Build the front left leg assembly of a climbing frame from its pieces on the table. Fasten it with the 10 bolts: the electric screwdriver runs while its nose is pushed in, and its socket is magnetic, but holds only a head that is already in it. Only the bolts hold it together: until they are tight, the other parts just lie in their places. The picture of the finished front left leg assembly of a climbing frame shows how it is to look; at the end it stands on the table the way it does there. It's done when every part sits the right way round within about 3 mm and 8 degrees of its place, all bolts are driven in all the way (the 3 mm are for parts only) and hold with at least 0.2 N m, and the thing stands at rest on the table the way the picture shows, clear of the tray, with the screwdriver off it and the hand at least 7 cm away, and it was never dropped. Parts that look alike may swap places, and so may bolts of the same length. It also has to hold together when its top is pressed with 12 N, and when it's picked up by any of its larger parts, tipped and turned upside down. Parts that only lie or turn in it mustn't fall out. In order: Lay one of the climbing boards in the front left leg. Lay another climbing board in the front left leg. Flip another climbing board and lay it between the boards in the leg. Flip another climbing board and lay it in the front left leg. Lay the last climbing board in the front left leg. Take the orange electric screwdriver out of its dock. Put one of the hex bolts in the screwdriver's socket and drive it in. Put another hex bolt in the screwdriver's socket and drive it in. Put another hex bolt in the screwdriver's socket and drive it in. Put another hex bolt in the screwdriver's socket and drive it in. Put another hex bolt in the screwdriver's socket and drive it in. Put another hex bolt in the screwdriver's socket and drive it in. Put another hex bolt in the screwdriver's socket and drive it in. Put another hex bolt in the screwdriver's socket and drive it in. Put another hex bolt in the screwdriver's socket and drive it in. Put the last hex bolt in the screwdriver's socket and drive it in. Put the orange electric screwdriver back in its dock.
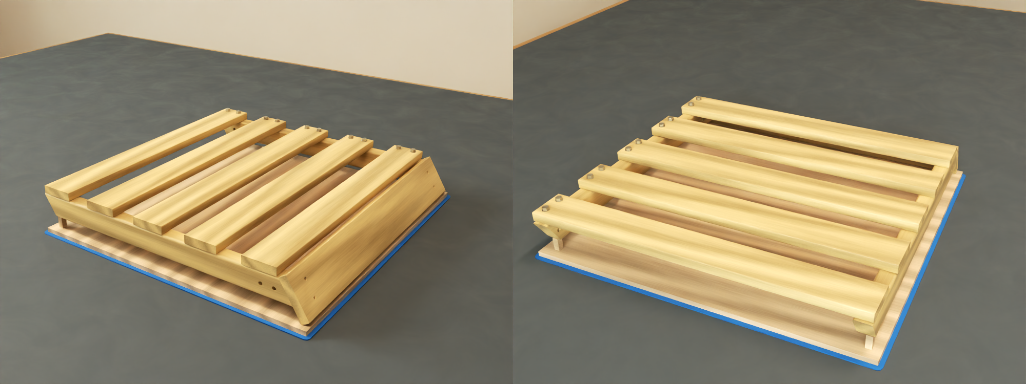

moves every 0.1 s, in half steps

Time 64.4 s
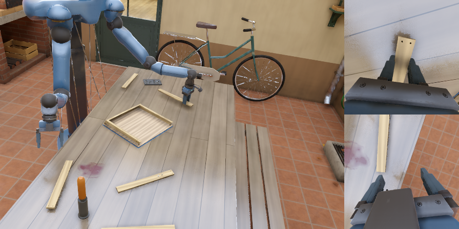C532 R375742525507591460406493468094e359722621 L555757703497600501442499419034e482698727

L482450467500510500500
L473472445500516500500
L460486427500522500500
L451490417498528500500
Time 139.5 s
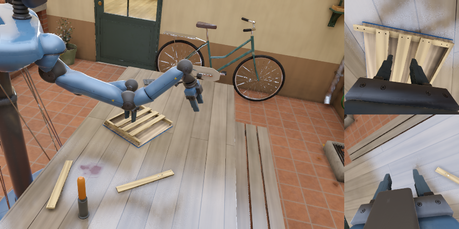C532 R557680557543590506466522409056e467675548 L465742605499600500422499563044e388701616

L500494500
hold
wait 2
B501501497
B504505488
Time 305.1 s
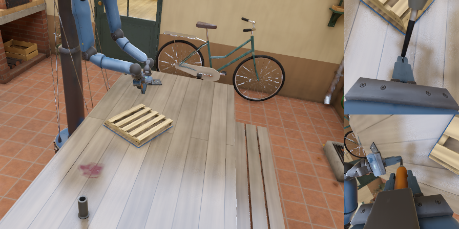C532 R472723684510576564491565424030e390670672 L476752708490582443402500518002e417668772

hold
L500500500
hold
hold
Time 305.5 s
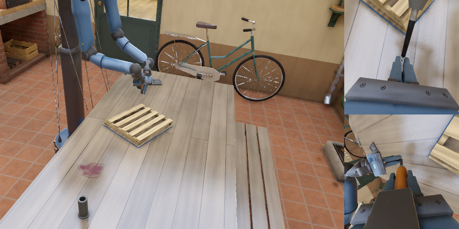C532 R472723684510576564491565424030e390670672 L476753708489582443402499517007e417668772

L501496504501502498500
L506488517500508492500
R499492496 L514486532500516484500
R500480482500500498500 L523494546502526475500
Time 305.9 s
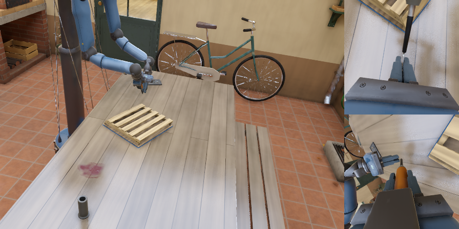C532 R472723684510576564491565424030e390670672 L477751710491582444402504522007e415668773

R503474462497498497500 L531502552504536466500
R516478437489492490500 L534506556507542461500
R525484414484488485500 L534506558509544461500
R526490401480488486500 L533506560510544463500
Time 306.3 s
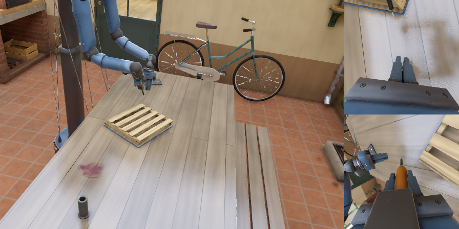C532 R474719673512579560497561421030e394669668 L484751722498586449416526548007e414669776

R525492397478488485500 L529506563510546465500
R519490399478486487500 L525504564513546466500
R515486398479484489500 L524502564514546466500
R510484397479484489500 L522504565515546468500
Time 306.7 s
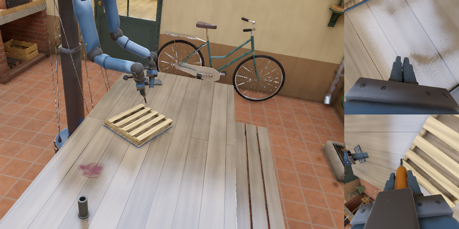C532 R480717651515586549512548413030e402667662 L490752736505590456447540575007e414669778

R504482396479486491500 L520504567517548469500
R498482396478486493500 L518502568518548471500
R496484396478484495500 L516502568518548473500
R494486399479484497500 L512502569521550475500
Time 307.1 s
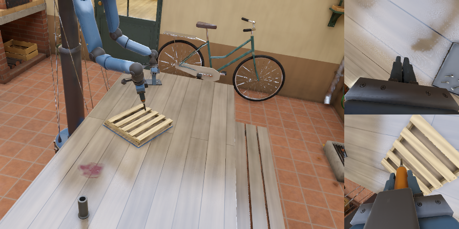C532 R480713625516592535526530408030e407663654 L495753752512593466492535593007e412669780

R496488398477484497500 L510500569521550476500
R502494397476480502500 L509500572522550478500
R507496398474476504500 L507500572522550478500
R506496394473474506500 L505500571522550480500
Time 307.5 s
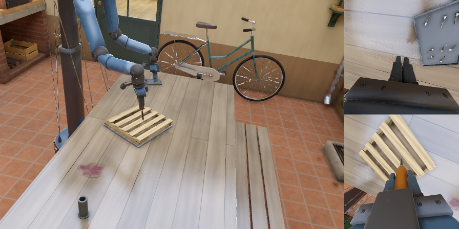C532 R481712603511597520540514410030e414658644 L497753768517595475533518592007e411669781

R502494395473474508500 L504500567523546484500
R498488404476474510500 L501506555520540489500
R495490419480476509500 L499512539515530492500
R497500443485482508500 L500522525509518496500
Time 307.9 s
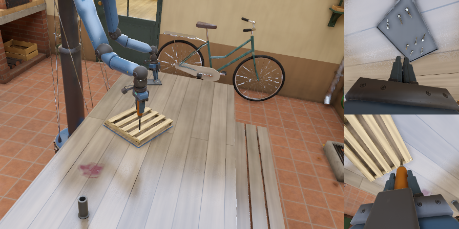C532 R480711582502600505556503417030e421650635 L497754779519597483561502580007e411669783

R496506466491490506500 L499524513505508497500
R497504486 L499514504
R499498496498498500500
hold
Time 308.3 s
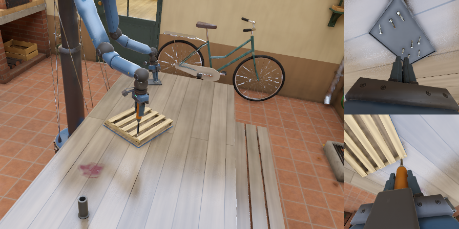C532 R480712577499600500560501420030e423647632 L497758781520597485563499577007e411669783

hold
hold
hold
hold
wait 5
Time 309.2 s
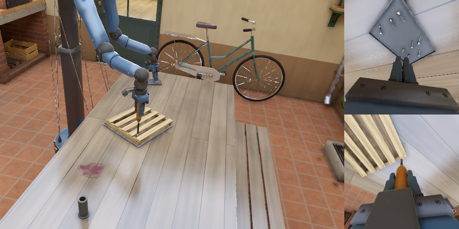C532 R480712577499600500560501420030e423647633 L497758781520597485563499577007e411669783

hold
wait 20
R500502500 L500506500500498500500
R500510500 L500516500500492500500
R500514498 L502524500500488500500
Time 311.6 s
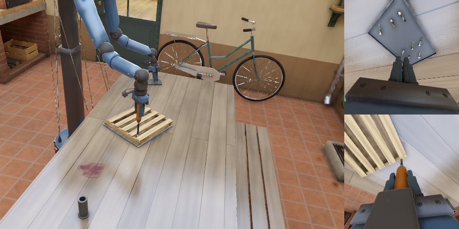C532 R480714577499600501560501420030e423647632 L497760781521597486560499580007e412669783

R500512498 L502528500
R500506500 L500524500
R500502500 L498516500
L498508500
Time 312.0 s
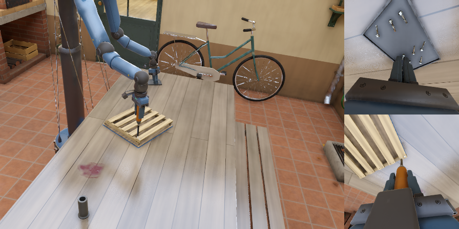C532 R480716577499600500560501420030e423647632 L498765781521597486559499581007e415669783

L498504500
R499498502 L498504500
R500500502
hold
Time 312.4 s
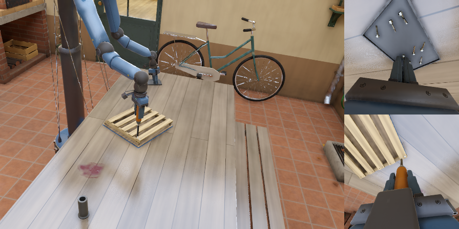C532 R480716577499600500560501420030e423647632 L498765781521597486559499581007e415669783

hold
R500500500
R500502500
hold
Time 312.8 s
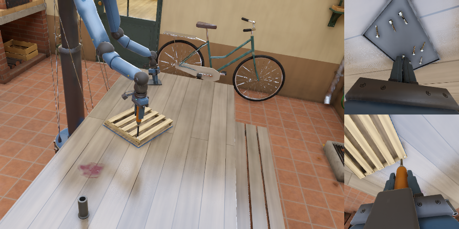C532 R480717577499600501560501420030e424647632 L498765781521597486559499581007e415669783

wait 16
L498504500500500500493
R500500502
R500504502
R500504502
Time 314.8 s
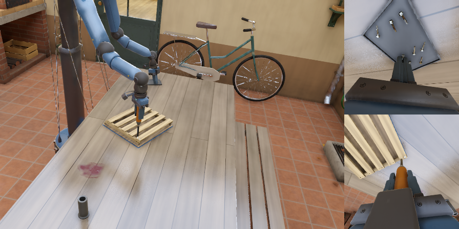C532 R480718577499600501560501420030e424647632 L498765780521597486559499581000e415669783

R500502500
hold
R500500500
hold
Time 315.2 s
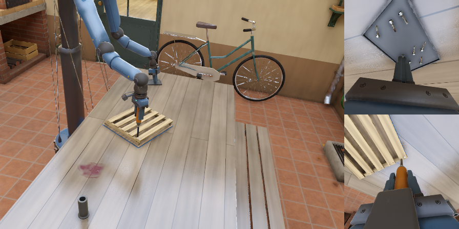C532 R480718577499600501560501420030e424646632 L498765781521597486559499581000e415669783

hold
R500498502
R500500502
R500502502
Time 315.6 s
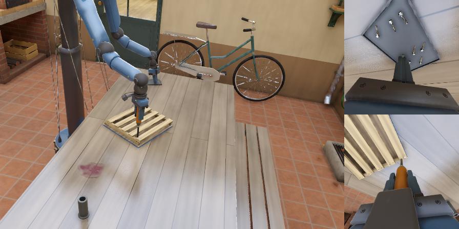C532 R480719577499600501560501420030e424646632 L498765781521597486559499581000e415669783

R500504500
R500506500
R500510500
R500512500
